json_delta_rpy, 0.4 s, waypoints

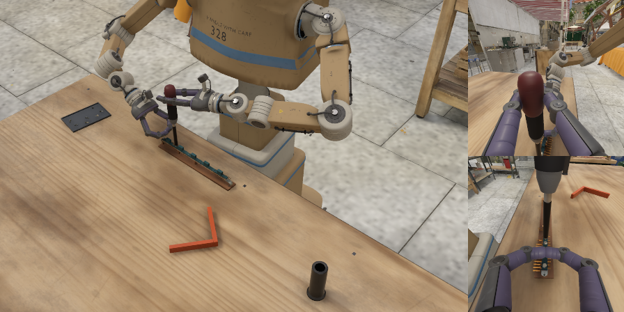R 362 -97 57, 12 86 -50, 99 -14 0, 0, tips 0 -7 129, 0 4 129. L 348 -73 226, 11 -99 -9, -99 -11 2, 13, tips 0 -7 150, 0 -37 157. Base. Camera 1352 844 1178, -61 -42 -67, -56 83 -1

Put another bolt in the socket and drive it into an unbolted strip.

{"right": {"position": {"x": -0.1, "y": 0.0, "z": 0.0}, "thumb": {"thumb_x": 0.0, "thumb_y": 1.3, "thumb_z": -0.6}, "index": {"index_x": 0.0, "index_y": -3.3, "index_z": -2.7}}, "left": {"position": {"x": 0.2, "y": -1.1, "z": 0.6}, "rotation": {"roll": -0.1, "pitch": -0.2, "yaw": 0.0}, "grip": 0.00, "thumb": {"thumb_x": 5.0, "thumb_y": -49.1, "thumb_z": -39.0}, "index": {"index_x": -5.0, "index_y": 62.3, "index_z": -17.0}}}
